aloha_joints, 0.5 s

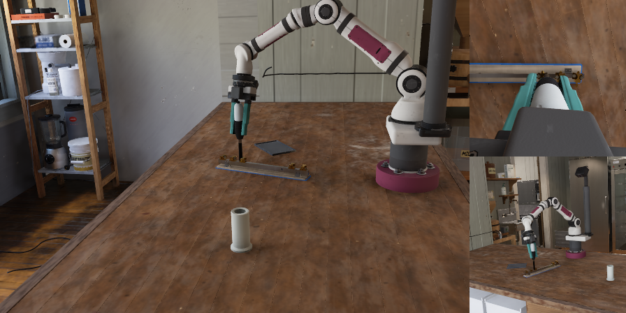R joints 14 46 74 -3 70 -111, 501 -64 129, 9 23 -97, 93 -36 0, 30. Camera 206 1356 516, 20 -93 -31, -98 -20 -4
[0.245, 0.797, 1.297, -0.047, 1.213, -1.929, 0.38]

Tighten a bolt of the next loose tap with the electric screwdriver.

[0.247, 0.781, 1.307, -0.043, 1.210, -1.904, 0.00]
